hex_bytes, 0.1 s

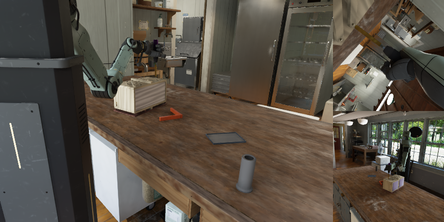R 11 98 1402, 99 5 12, -12 7 99, 0, tips 44 76 123, 27 50 77, 7 48 77, -13 45 71. Base. Camera 425, 1 32 95, 100 -2 0

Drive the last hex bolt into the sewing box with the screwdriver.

8177FD809800800800FFF800800800800800800800800800800800800800800800
